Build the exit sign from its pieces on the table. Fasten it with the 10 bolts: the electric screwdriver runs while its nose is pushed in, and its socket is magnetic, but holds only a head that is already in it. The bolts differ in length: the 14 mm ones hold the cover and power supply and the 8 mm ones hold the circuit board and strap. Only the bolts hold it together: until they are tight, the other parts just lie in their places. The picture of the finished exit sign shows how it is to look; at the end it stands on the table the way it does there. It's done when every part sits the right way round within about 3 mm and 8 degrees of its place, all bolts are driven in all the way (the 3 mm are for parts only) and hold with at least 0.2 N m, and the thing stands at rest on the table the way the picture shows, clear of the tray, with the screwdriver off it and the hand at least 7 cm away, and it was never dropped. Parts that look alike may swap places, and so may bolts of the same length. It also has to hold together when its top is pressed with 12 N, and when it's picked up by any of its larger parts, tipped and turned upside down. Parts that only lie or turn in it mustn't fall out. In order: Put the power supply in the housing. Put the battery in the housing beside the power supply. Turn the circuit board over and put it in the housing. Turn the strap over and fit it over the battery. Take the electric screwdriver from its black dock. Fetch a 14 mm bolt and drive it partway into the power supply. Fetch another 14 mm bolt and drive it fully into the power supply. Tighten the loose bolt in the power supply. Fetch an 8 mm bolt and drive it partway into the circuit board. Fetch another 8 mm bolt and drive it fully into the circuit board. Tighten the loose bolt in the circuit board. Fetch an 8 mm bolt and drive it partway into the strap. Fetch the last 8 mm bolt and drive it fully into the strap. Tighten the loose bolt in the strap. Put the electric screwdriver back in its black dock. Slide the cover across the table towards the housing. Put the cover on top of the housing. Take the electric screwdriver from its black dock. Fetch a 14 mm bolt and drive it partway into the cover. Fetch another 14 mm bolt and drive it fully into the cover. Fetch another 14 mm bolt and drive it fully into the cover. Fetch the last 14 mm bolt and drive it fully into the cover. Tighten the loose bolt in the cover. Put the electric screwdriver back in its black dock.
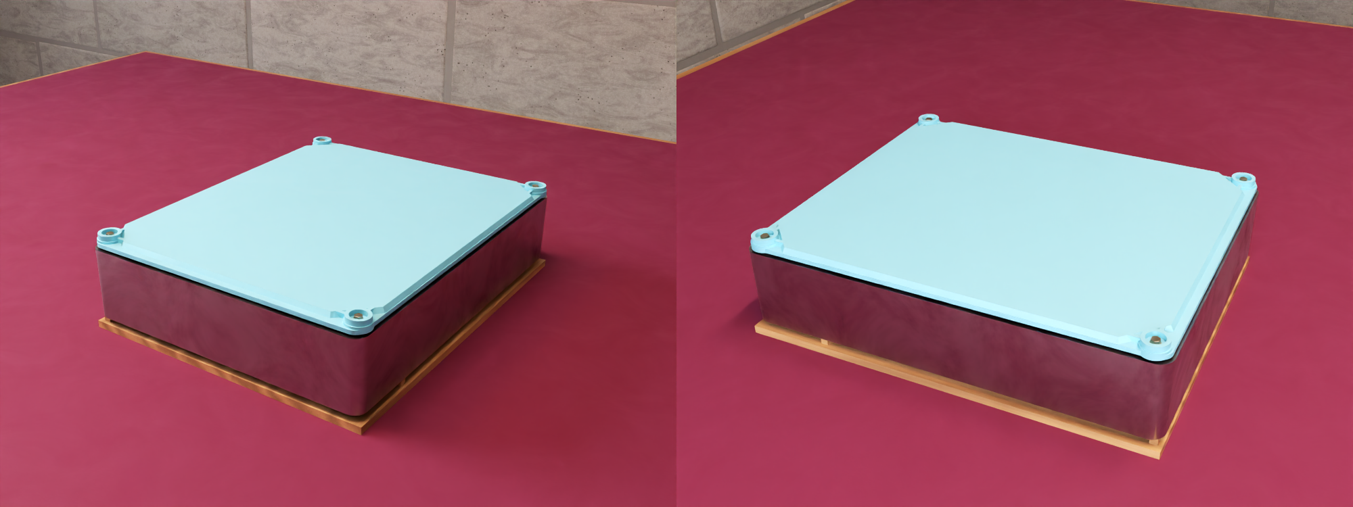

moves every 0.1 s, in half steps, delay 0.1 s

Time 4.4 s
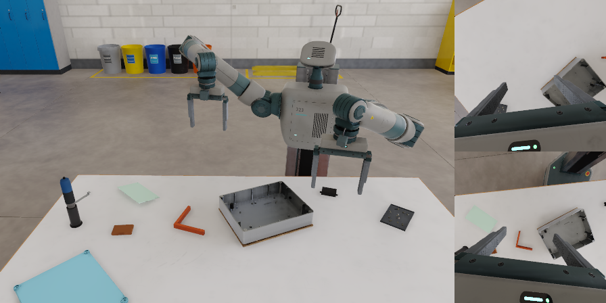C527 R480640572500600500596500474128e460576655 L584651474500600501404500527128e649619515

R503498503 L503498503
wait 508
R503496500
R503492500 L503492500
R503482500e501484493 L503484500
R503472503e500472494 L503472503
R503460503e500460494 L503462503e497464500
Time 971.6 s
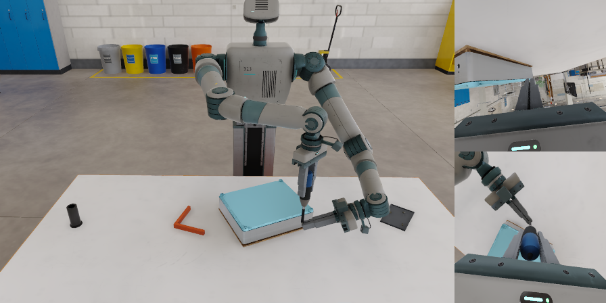C527 R566667493500600500428500431037e493601539 L567703492406535501498500400002e638667576

R494496500500502500500
hold
R497496500
R500496500
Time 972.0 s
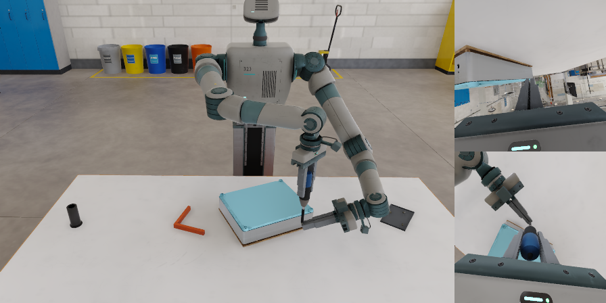C527 R565667493501600501428501431037e493601539 L566703492406535501499500400002e638667576

R501496501
hold
R500496506
hold
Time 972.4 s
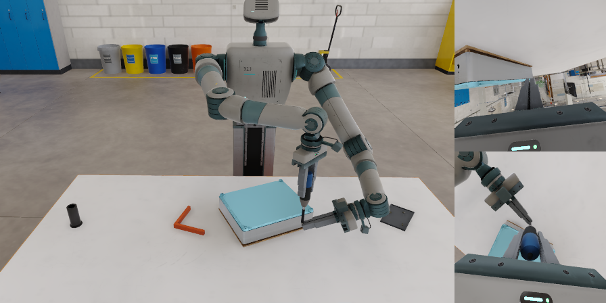C527 R566668493500600501427501431037e494601539 L567703492406535501499500400002e638667576

R496498504
hold
hold
hold
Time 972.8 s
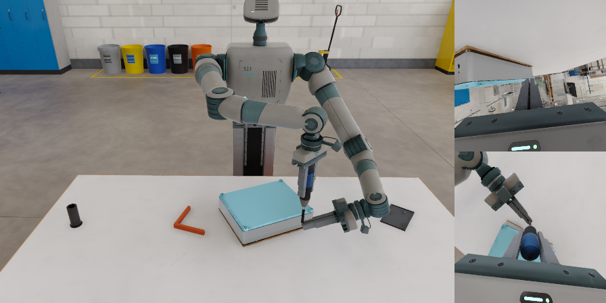C527 R566668493500600501427501431037e494601539 L567703492406535501499500400002e638667576

R497498503
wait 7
L499494504500502503500
R497496503
R497492503
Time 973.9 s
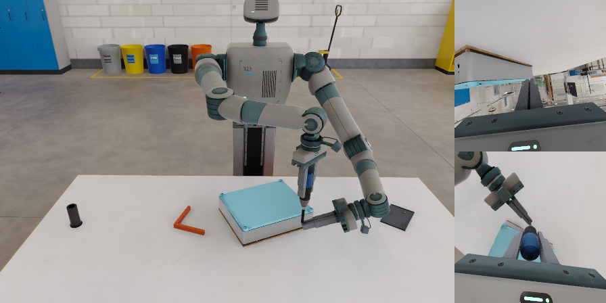C527 R566668493500600501427501431037e493602539 L567703492406535502498500400002e638666576

R496492501500502500500
R496490501500508500500
R497492503499512501500
R497492503499514501500
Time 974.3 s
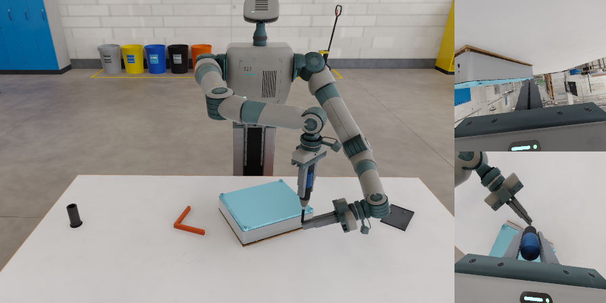C527 R566668493501600501426501433037e493602539 L566703492406534502498500400002e638666576

R497492503499510501500
hold
hold
R499494501
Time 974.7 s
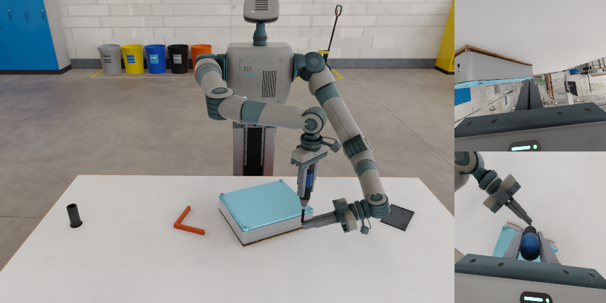C527 R566667493500600501422501437037e493601539 L566703492406534502498500400002e638666576

hold
R499494504
R497494506
hold
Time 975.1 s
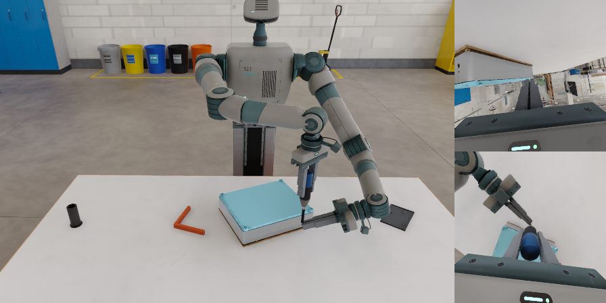C527 R566668493500600501422501437037e494601539 L567703492406534502498500400002e638666576

R494494503
R494496503
R496496501
R497496500
